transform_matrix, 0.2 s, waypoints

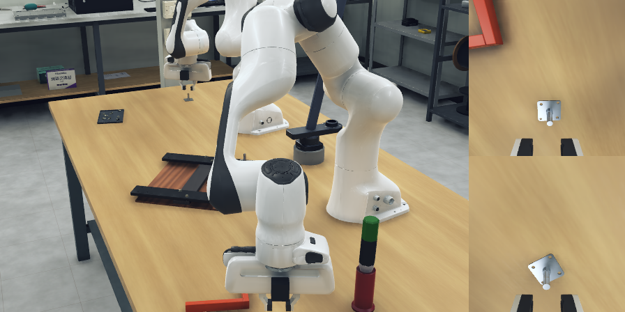R 155 -774 56, 0 0 -100, -81 59 0, 26. L 477 755 80, 0 -1 -100, -91 42 0, 26. Camera 908 1616 789, -34 -86 -39, -93 38 -1
right matrix: -0.590 -0.808 -0.002 0.155 -0.808 0.590 -0.004 -0.774 0.005 -0.001 -1.000 0.056; gripper: 0.026
left matrix: -0.415 -0.910 -0.004 0.477 -0.910 0.415 -0.008 0.755 0.009 0.001 -1.000 0.080; gripper: 0.026

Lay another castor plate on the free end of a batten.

right matrix: -0.590 -0.807 0.003 0.155 -0.807 0.590 -0.004 -0.774 0.001 -0.005 -1.000 0.056
left matrix: -0.400 -0.916 0.002 0.479 -0.916 0.400 -0.004 0.767 0.003 -0.004 -1.000 0.063
